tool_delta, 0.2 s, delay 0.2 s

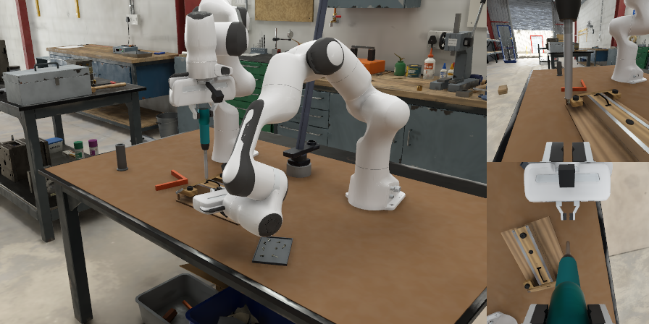R -121 324 1383, 0 100 0, -86 0 -51, 35. L -85 547 1321, -52 1 85, 85 1 52, 8. Camera 686, 0 33 95, 100 1 0

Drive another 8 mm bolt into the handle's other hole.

R450460510500500500466 L496512459502457520501
